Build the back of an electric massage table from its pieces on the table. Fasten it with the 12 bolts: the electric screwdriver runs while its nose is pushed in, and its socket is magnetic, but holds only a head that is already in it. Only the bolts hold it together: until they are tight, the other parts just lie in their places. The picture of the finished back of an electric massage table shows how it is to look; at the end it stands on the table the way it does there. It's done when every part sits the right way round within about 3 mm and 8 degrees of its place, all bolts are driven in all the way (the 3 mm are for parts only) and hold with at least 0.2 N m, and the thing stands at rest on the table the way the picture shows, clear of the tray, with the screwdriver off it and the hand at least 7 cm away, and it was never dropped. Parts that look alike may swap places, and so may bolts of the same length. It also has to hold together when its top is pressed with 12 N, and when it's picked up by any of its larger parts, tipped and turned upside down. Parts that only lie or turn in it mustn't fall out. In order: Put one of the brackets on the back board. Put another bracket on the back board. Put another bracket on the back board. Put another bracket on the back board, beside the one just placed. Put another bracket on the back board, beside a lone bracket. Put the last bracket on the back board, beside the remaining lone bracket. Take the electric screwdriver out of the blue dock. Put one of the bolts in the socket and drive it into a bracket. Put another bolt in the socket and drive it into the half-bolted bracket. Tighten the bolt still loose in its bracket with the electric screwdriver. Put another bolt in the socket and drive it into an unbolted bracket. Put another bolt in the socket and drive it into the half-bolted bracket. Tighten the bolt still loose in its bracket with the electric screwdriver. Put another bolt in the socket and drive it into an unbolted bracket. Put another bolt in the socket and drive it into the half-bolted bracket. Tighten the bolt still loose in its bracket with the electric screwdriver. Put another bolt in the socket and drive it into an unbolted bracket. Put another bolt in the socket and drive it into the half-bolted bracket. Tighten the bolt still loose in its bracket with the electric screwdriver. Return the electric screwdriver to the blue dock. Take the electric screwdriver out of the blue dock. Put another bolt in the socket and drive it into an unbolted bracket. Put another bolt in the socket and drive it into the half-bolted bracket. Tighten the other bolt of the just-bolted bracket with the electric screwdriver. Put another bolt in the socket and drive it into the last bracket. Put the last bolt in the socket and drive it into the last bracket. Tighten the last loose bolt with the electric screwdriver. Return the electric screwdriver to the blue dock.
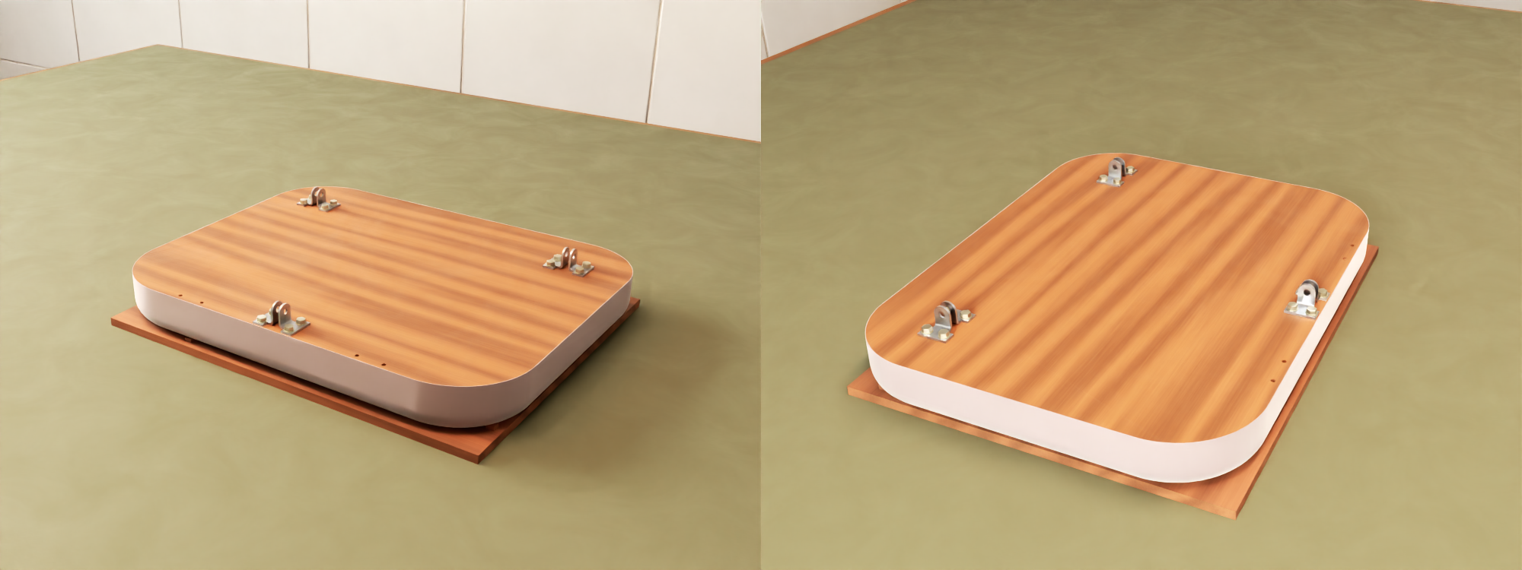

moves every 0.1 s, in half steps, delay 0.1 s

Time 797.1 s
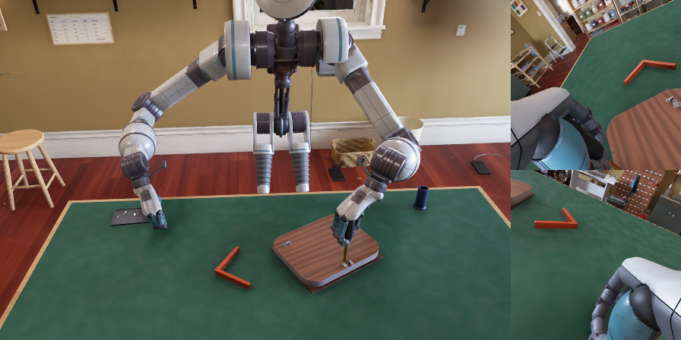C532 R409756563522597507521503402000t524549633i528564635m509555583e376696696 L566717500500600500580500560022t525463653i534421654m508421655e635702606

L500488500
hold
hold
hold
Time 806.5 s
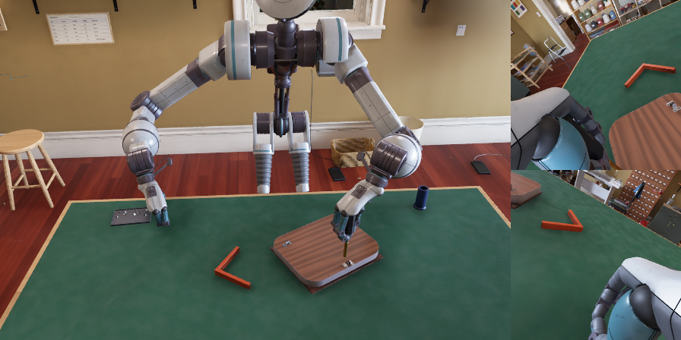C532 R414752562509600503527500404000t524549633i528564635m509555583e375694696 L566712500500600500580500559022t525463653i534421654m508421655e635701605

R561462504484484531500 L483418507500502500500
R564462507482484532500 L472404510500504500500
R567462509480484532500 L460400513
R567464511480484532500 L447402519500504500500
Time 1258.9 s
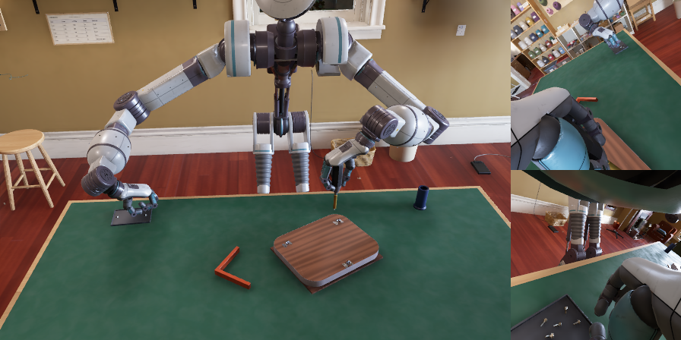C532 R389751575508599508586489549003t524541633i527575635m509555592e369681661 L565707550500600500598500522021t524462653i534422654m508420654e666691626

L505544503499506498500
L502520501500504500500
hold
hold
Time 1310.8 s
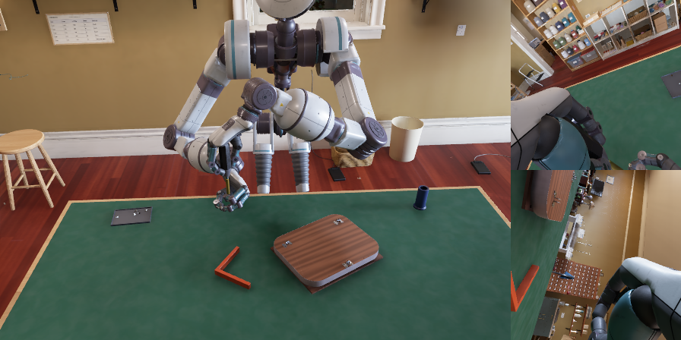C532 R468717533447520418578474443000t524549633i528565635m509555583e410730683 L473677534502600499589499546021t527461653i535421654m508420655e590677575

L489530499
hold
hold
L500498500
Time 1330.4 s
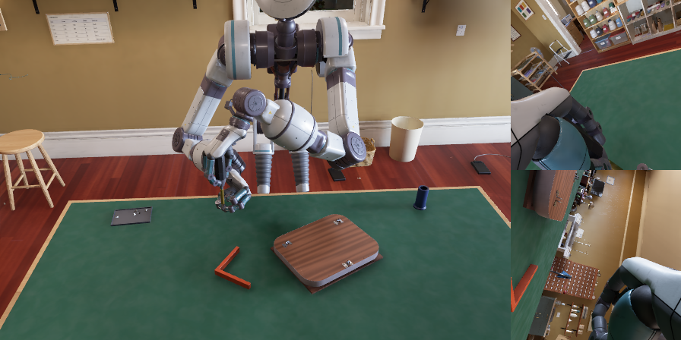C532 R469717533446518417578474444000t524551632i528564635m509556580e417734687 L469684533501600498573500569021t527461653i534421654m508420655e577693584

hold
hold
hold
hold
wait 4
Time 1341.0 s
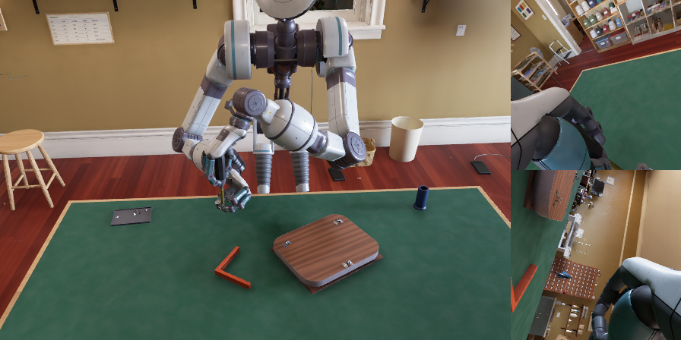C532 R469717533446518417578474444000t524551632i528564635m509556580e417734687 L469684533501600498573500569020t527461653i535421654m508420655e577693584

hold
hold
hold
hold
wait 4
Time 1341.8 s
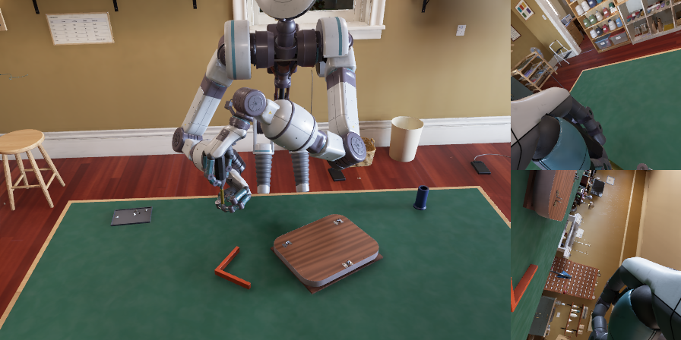C532 R469717533446518417578474444000t524551632i528564635m509556580e417734687 L469684533501600498573500569020t527461653i535421654m508420655e577693584

hold
hold
hold
hold
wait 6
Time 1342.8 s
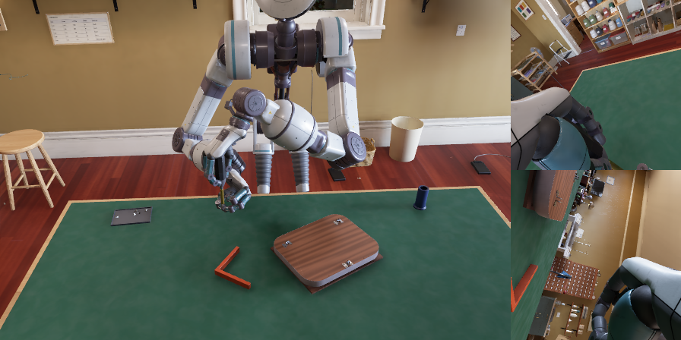C532 R469717533446518417578474444000t524551632i528564635m509556580e417734687 L469684533501600498573500569020t527461653i535421654m508420655e577693584

hold
hold
hold
hold
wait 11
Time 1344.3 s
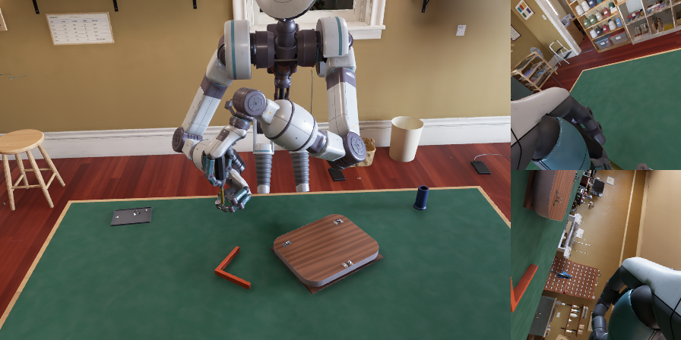C532 R469717533446518417578474444000t524551632i528564635m509556580e417734687 L469684533501600498573500569020t527461653i535421654m508420655e577693584

hold
hold
hold
hold
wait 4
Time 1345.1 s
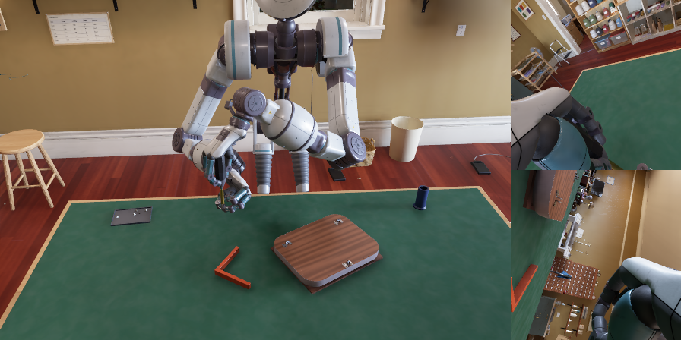C532 R469717533446518417578474444000t524551632i528564635m509556580e417734687 L469684533501600498573500569020t527461653i535421654m508420655e577693584

hold
hold
hold
hold
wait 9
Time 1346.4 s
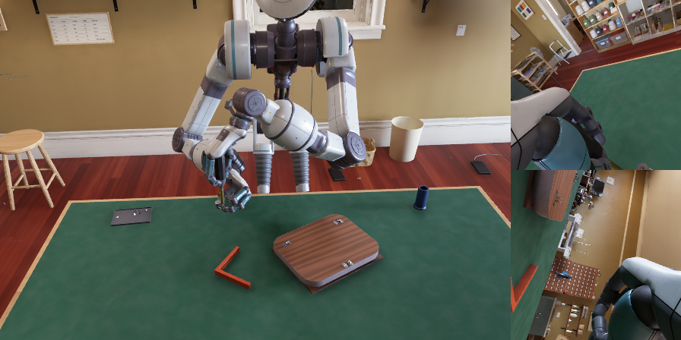C532 R469717533446518417578474444000t524551632i528564635m509556580e417734687 L469684533501600498573500569020t527461653i535421654m508420655e577693584

hold
hold
hold
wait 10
Lt500475491
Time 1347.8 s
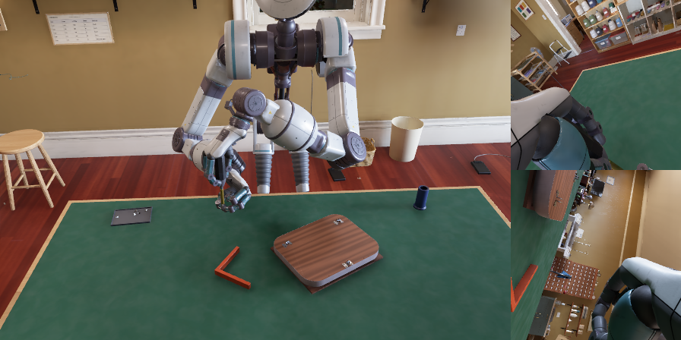C532 R469717533446518417578474444000t524551632i528564635m509556580e417734687 L469684533501600498573500569020t527461653i535421654m508420655e577693584

hold
Li497512496
hold
hold
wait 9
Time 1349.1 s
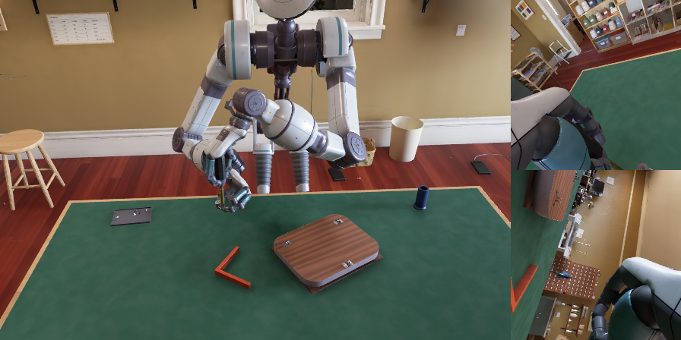C532 R469717533446518417578474444000t524551632i528564635m509556580e417734687 L469684533501600498573500569020t527461653i535421654m508420655e577693584

hold
hold
hold
hold
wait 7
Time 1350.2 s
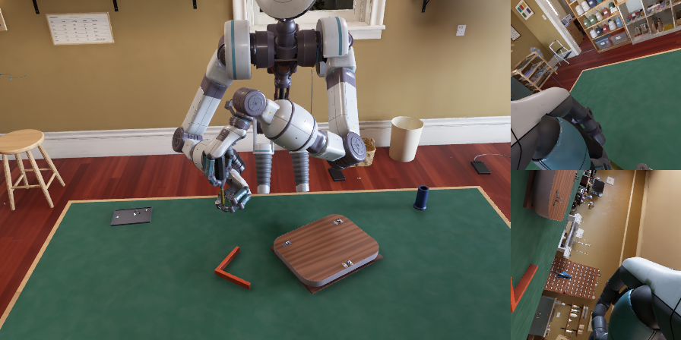C532 R469717533446518417578474444000t524551632i528564635m509556580e417734687 L469684533501600498573500569020t527461653i535421654m508420655e577693584

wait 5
Lt499475491
hold
hold
hold
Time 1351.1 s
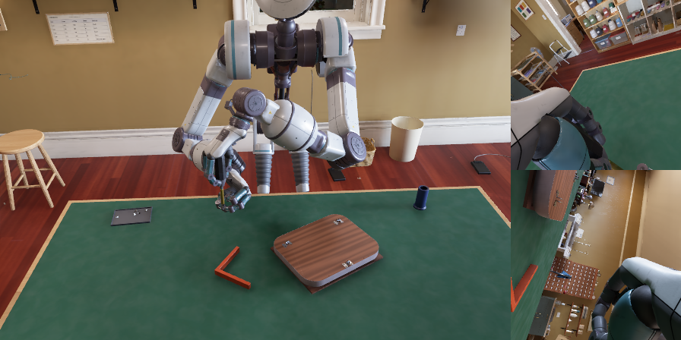C532 R469717533446518417578474444000t524551632i528564635m509556580e417734687 L469684533501600498573500569020t527461653i535421654m508420655e577693584

hold
hold
hold
hold
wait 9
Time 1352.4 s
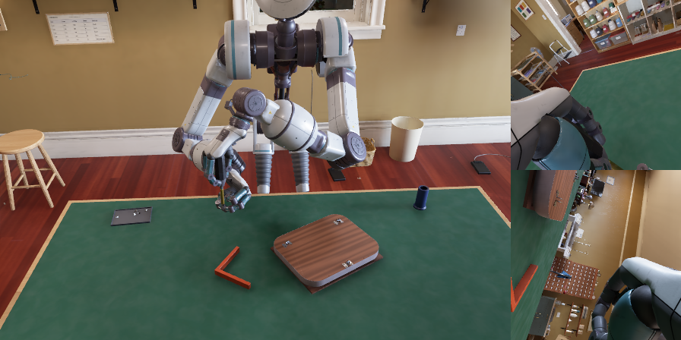C532 R469717533446518417578474444000t524551632i528564635m509556580e417734687 L469684533501600498573500569021t527461653i535421654m508420655e577693584

hold
hold
hold
hold
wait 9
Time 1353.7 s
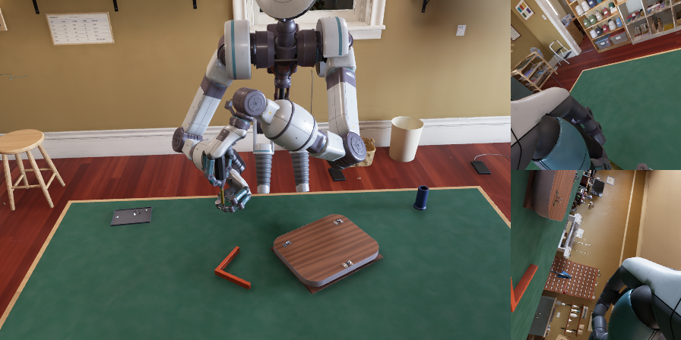C532 R469717533446518417578474444000t524551632i528564635m509556580e417734687 L469684533501600498573500569021t527461653i535421654m508420655e577693584

hold
hold
hold
hold
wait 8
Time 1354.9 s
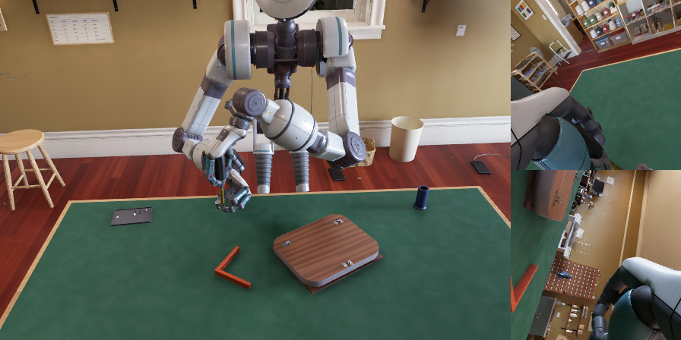C532 R469717533446518417578474444000t524551632i528564635m509556580e417734687 L469684533501600498573500569021t527461653i535421654m508420655e577693584

Lm500515494
hold
hold
Li497512497
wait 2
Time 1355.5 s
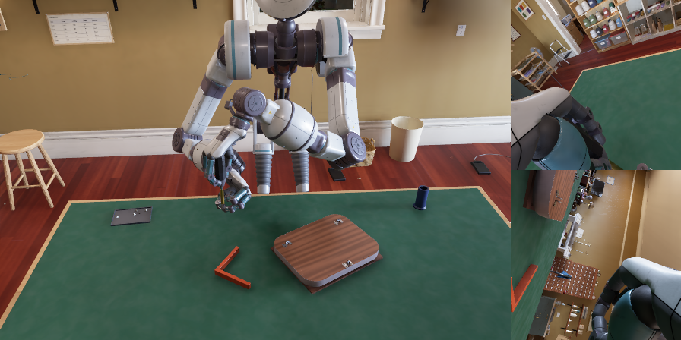C532 R469717533446518417578474444000t524551632i528564635m509556580e417734687 L469684533501600498573500569021t527461653i534421654m508420655e577693584

hold
hold
hold
hold
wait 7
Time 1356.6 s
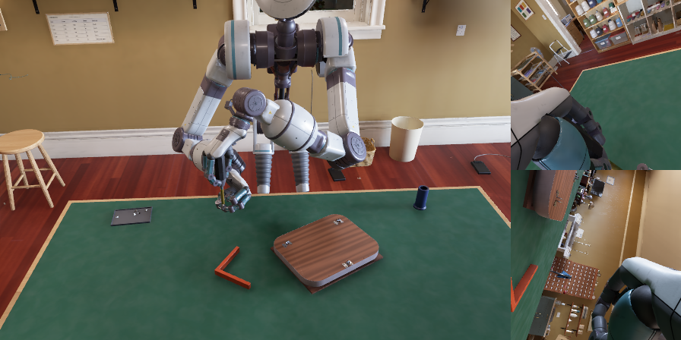C532 R469717533446518417578474444000t524551632i528564635m509556580e417734687 L469684533501600498573500569021t527461653i534421655m508420655e577693584

hold
Li498513496
hold
hold
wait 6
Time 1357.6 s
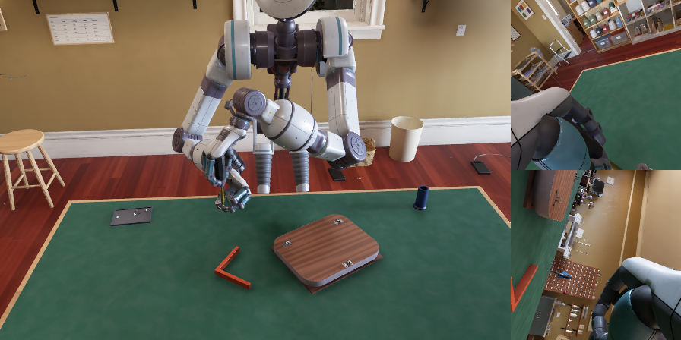C532 R469717533446518417578474444000t524551632i528564635m509556580e417734687 L469684533501600498573500569020t527461653i535421655m508420655e577693584

hold
hold
hold
hold
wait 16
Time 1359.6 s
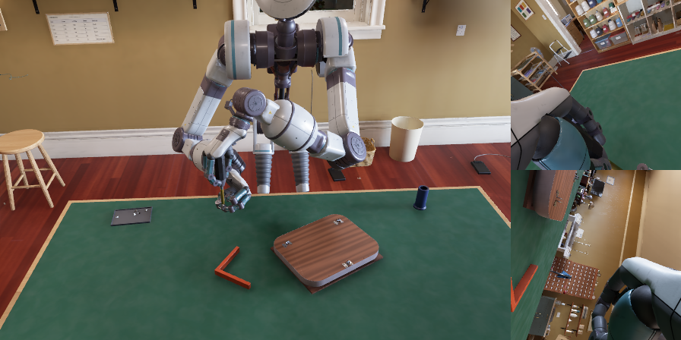C532 R469717533446518417578474444000t524551632i528564635m509556580e417734687 L469684533501600498573500569020t527461653i535421655m508420655e577693584

hold
hold
hold
hold
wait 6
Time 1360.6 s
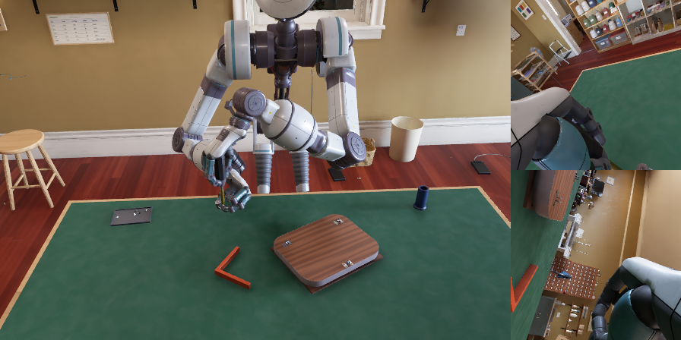C532 R469717533446518417578474444000t524551632i528564635m509556580e417734687 L469684533501600498573500569020t527461653i535421655m508420655e577693584

Lm500514494
hold
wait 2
Lm501514494
hold
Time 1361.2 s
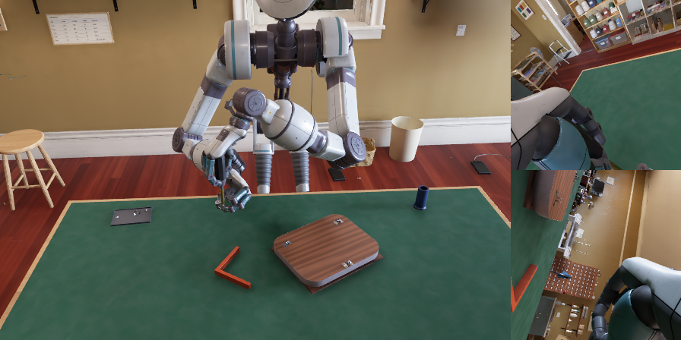C532 R469717533446518417578474444000t524551632i528564635m509556580e417734687 L469684533501600498573500569020t527461653i535421655m507420655e577693584

hold
hold
hold
hold
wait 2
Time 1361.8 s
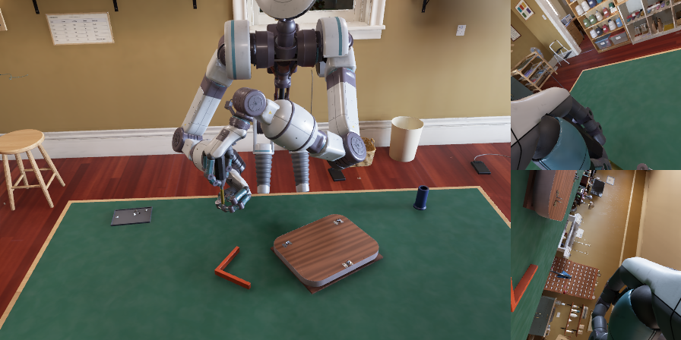C532 R469717533446518417578474444000t524551632i528564635m509556580e417734687 L469684533501600498573500569021t527461653i535421655m508420655e577693584

hold
hold
hold
hold
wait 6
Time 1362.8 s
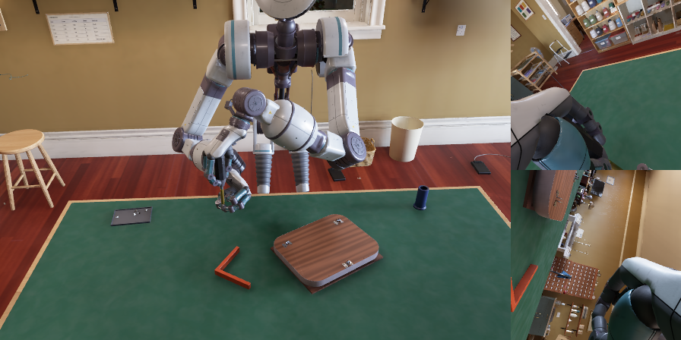C532 R469717533446518417578474444000t524551632i528564635m509556580e417734687 L469684533501600498573500569021t527461653i535421655m508420655e577693584

hold
hold
hold
hold
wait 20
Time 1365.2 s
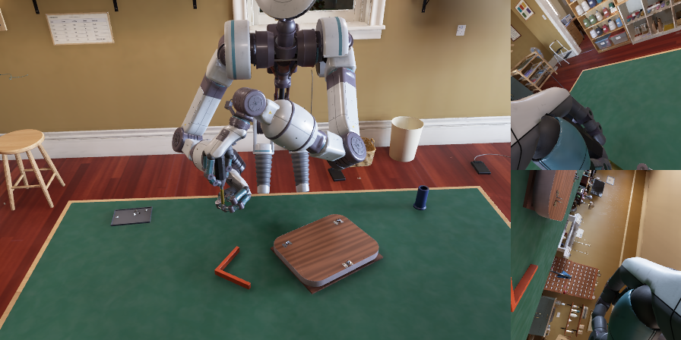C532 R469717533446518417578474444000t524551632i528564635m509556580e417734687 L469684533501600498573500569021t527461653i535421655m508420655e577693584

hold
hold
hold
hold
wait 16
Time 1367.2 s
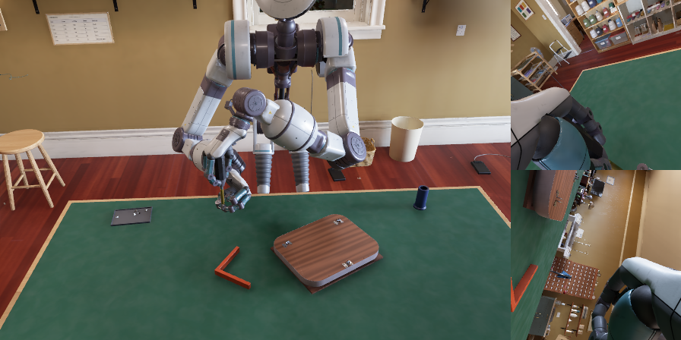C532 R469717533446518417578474444000t524551632i528564635m509556580e417734687 L469684533501600498573500569021t527461653i535421655m508420655e577693584

hold
hold
hold
hold
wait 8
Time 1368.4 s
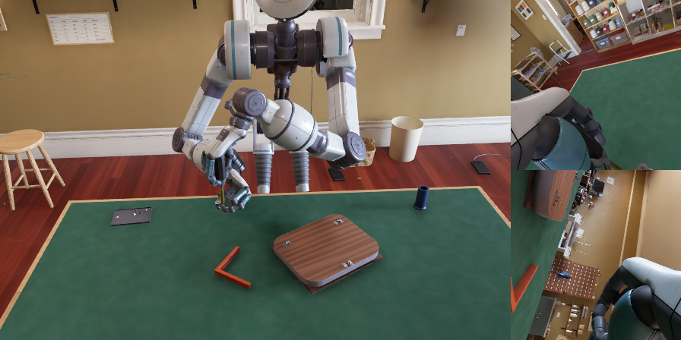C532 R469717533446518417578474444000t524551632i528564635m509556580e417734687 L469684533501600498573500569021t527461653i535421655m508420655e577693584

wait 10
Lt500476491
hold
hold
hold
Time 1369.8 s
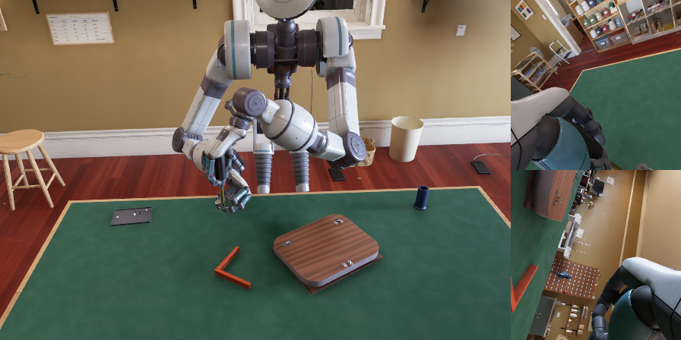C532 R469717533446518417578474444000t524551632i528564635m509556580e417734687 L469684533501600498573500569021t527462653i535421654m508420655e577693584

Lt500475492
hold
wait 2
Lt500475491
hold
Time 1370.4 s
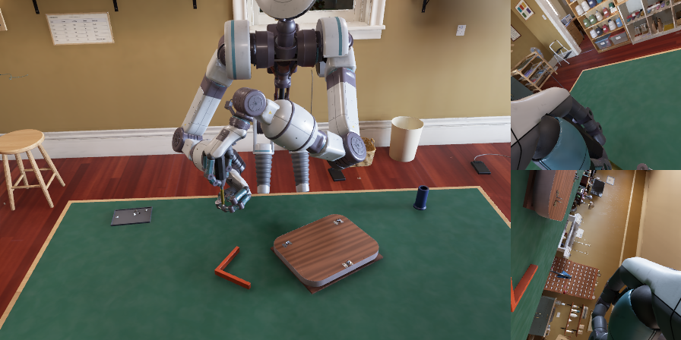C532 R469717533446518417578474444000t524551632i528564635m509556580e417734687 L469684533501600498573500569021t527462653i535421654m508420655e577693584

hold
hold
hold
hold
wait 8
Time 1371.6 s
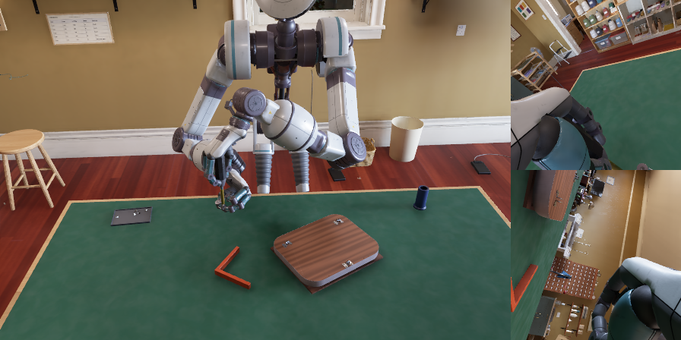C532 R469717533446518417578474444000t524551632i528564635m509556580e417734687 L469684533501600498573500569021t527462653i535421654m508420655e577693584

hold
hold
hold
hold
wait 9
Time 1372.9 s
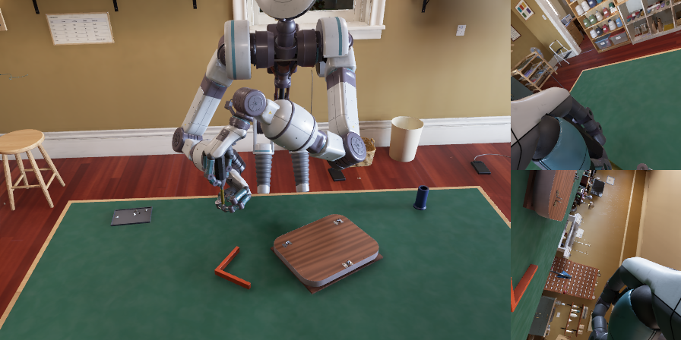C532 R469717533446518417578474444000t524551632i528564635m509556580e417734687 L469684533501600498573500569021t527462653i535421654m508420655e577693584

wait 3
Lt501475491
hold
hold
Lt500475491
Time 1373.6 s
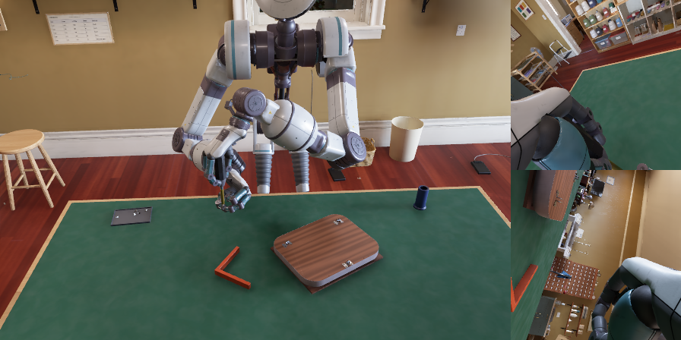C532 R469717533446518417578474444000t524551632i528564635m509556580e417734687 L469684533501600498573500569021t527462653i535421655m508420655e577693584

Li497513495
hold
Lm500514495
hold
hold
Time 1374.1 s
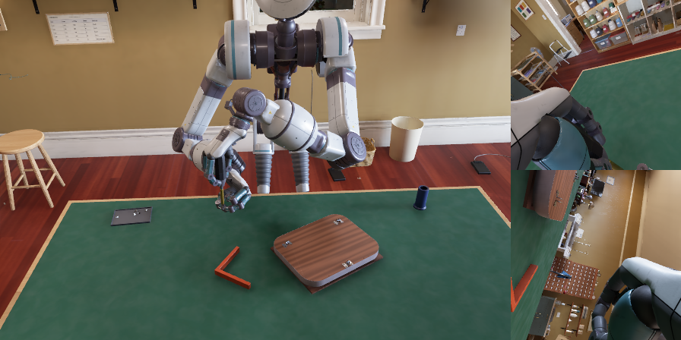C532 R469717533446518417578474444000t524551632i528564635m509556580e417734687 L469684533501600498573500569021t527462653i534421654m508420655e577693584

hold
hold
hold
hold
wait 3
